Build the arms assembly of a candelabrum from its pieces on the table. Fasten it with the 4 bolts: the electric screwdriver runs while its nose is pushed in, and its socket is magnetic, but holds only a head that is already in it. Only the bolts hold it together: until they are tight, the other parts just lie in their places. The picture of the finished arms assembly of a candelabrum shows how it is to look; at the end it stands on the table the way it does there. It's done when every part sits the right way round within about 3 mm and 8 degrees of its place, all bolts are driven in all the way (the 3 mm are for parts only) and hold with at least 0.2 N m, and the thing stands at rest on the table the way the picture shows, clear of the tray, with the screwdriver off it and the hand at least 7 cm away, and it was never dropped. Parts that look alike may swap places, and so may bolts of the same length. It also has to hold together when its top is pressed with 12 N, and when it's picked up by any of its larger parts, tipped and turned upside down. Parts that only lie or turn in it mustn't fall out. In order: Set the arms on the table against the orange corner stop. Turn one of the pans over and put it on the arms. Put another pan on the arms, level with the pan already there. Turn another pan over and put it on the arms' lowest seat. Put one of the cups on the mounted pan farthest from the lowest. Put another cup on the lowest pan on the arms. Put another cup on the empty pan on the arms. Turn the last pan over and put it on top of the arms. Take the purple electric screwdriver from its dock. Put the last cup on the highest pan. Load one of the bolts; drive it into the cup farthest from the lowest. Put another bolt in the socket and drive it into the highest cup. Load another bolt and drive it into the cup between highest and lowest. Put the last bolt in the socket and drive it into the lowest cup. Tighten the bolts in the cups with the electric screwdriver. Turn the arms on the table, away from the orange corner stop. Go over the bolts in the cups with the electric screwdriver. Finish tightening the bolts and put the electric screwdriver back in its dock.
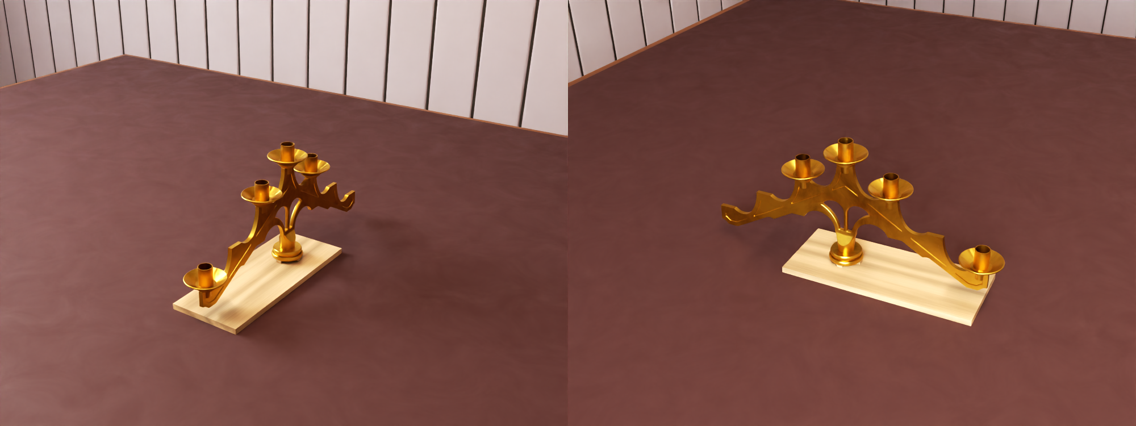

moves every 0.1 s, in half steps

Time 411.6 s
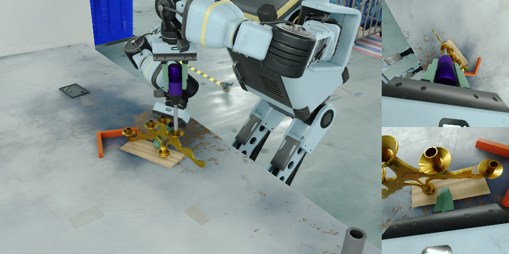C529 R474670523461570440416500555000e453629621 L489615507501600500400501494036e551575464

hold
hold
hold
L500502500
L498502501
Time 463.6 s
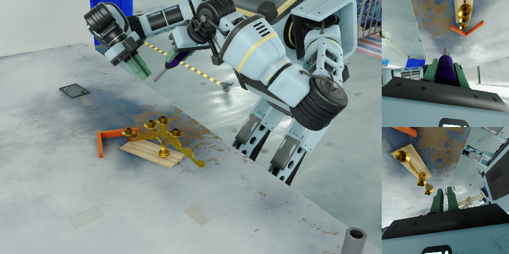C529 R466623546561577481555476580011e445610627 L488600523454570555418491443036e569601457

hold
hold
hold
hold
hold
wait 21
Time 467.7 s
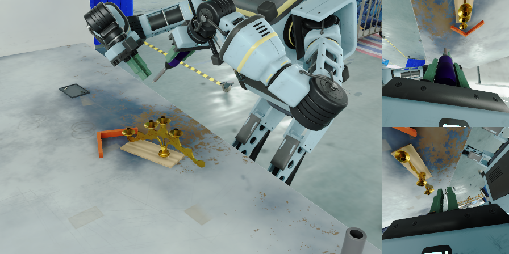C529 R466623546561577481555476580011e445610627 L488600523454570555418491443036e569601457

hold
hold
R500500500498498501489 L500498500499498498500
R499506498494494506500 L497498499498496494500
R500516494488488515500 L494498496494494487500
R502532487475478527500 L491498491487488475500
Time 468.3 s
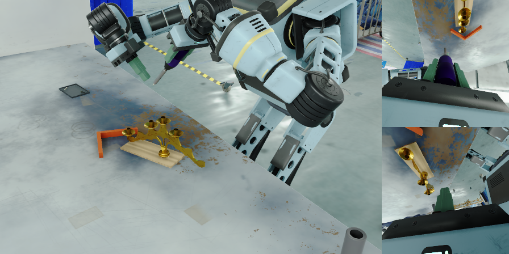C529 R466624545558579480552483583000e445611627 L488600522457573552419494441036e567600458

R503546482466466539500 L485500486480480466500
R499554479461458547500 L482500485476474460500
R499554477461452553500e503514514 L481498481473472458500
R501554477466450558500 L480496479469470458500e434430537
R502552474472448560500 L480498479468468460500e446414539
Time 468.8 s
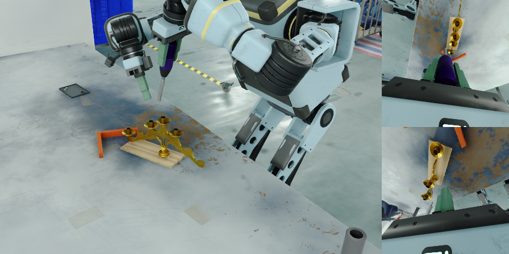C529 R466638539530590468511530595000e446615629 L483601517480595525436507424036e549584464

R502554474476446561500 L481498481468470466500e460410539
R500556475480446561500e501514496 L484496484472474473500e468420538
R501556477485446564500 L491496491480482484500e480444530
R504560480492448564500e497516484 L496498493488488489500
R501544477496450565500
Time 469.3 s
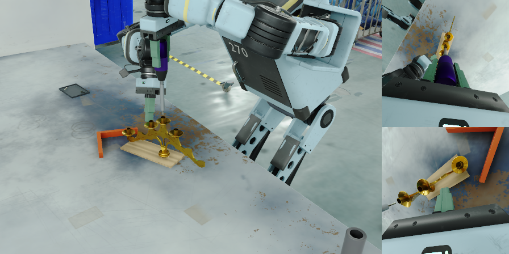C529 R467654532491590458439529574000e447619627 L480599514501600501455501411036e541567473

R501548477502452563500
R503558478506462549500
R503550478506474536500
R504538486503486520500 L500498500
R504524492501494508500
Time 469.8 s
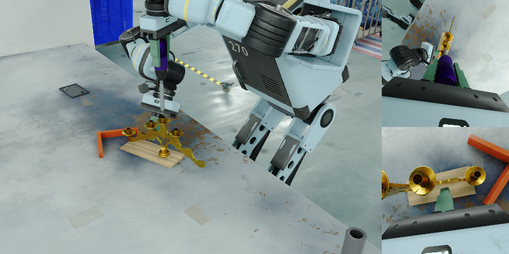C529 R469667526472585455416501554000e450620621 L480600513501600501455501411036e541566473

R501512496
hold
R500500500
hold
hold
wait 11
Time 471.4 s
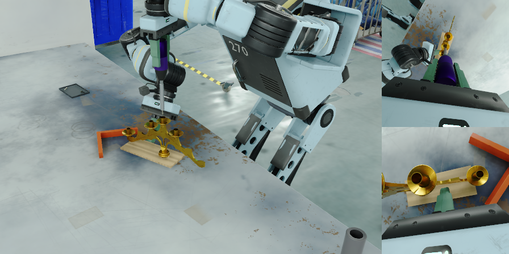C529 R469668526472585455416501554000e450620620 L480600513501600501455502411036e541566473

hold
hold
hold
hold
hold
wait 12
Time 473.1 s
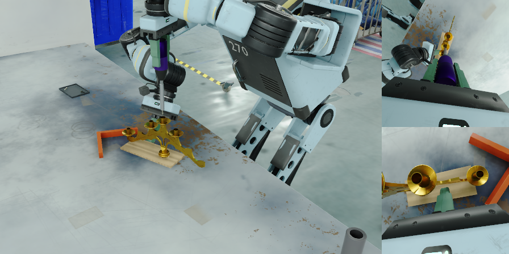C529 R469668526472585455416501554000e450620620 L480600513501600501455502411036e541566473

hold
hold
hold
hold
hold
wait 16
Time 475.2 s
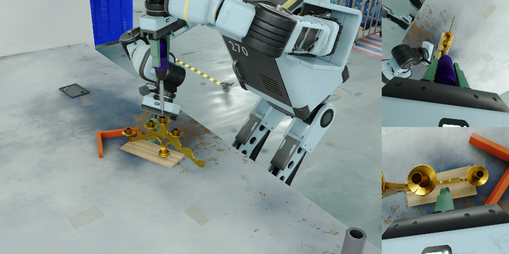C529 R469668526472585455416501554000e450620620 L480600513501600501455502411036e541566473

R500502500 L500502500
R500506500 L502508499
R500510500 L502514499
R500512500 L502516499
R500514500 L502516499
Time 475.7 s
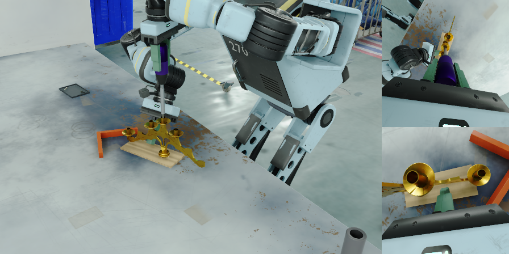C529 R469670526472585455416501554000e451621620 L480603513501600502455502411036e542568472

R500514500 L499512498
R500512500 L500508500
R500512500 L500504500499500498500
R500514500
hold
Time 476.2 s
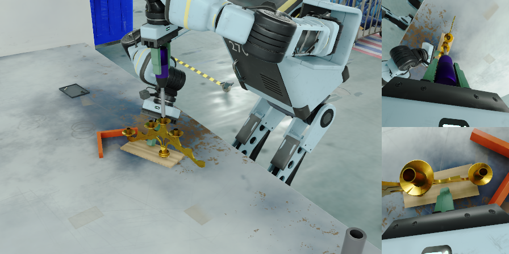C529 R469671526471584454416501554000e451622621 L480605513501600501455502411036e541569472

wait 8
L499500498
L497500499
L497502499
L498502501
L498502501
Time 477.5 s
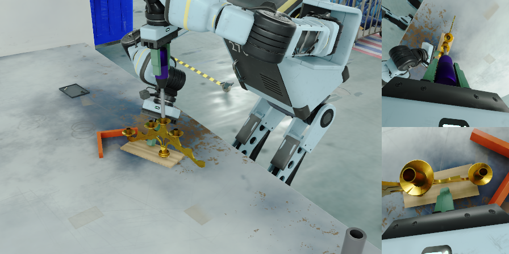C529 R469671526471584454416501554000e451623621 L480606513501600501455502411036e541569472

L497500499
L497502499
L499502498
hold
L500500500
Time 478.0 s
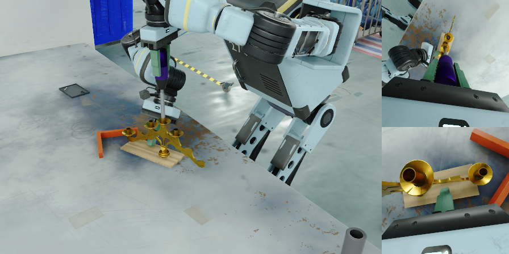C529 R469671526471584454416501554000e451623621 L480607513501600501455502411036e541570472

L500502500
hold
L499502498
hold
L500502500
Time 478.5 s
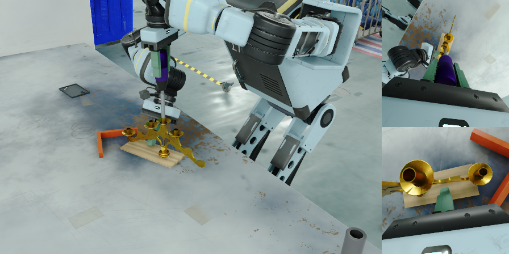C529 R469671526471584454416501554000e451623621 L480607513501600501455502411036e541570472

L498502501
hold
L497500499
L497502499
L497502497
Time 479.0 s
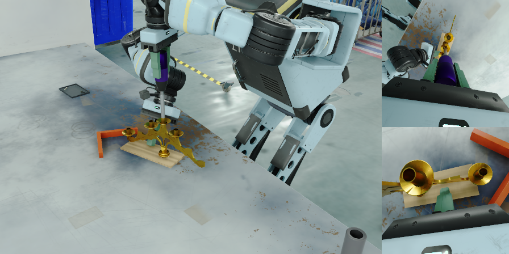C529 R469671526471584454416501554000e451623621 L480608514501600501455502411036e541570472

hold
L499502498
L502502499
L500502500
L497502499
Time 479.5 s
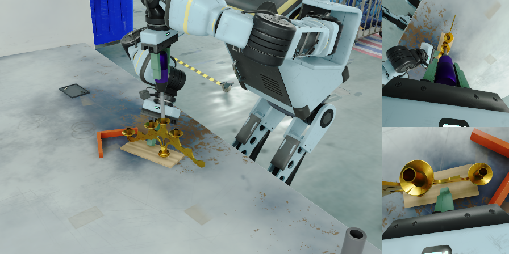C529 R469671526471584454416501554000e451623621 L480609513501600501455501411036e541571471

hold
L501502497
L500502500
L498502501
L497502499
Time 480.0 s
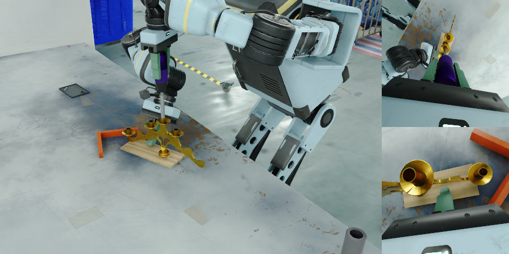C529 R469671526471584454416501554000e451623621 L480609514501600501455501411036e541571472

L499500496500500500500
hold
L499500498
hold
hold
hold
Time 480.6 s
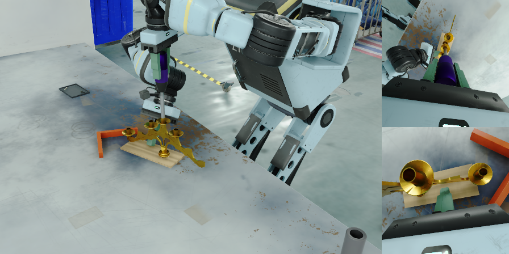C529 R469671526471584454416501554000e451623621 L480609513501600501455501411036e541571471

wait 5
L499502498
L499506498
L499508498
L497508499
L497508499
hold
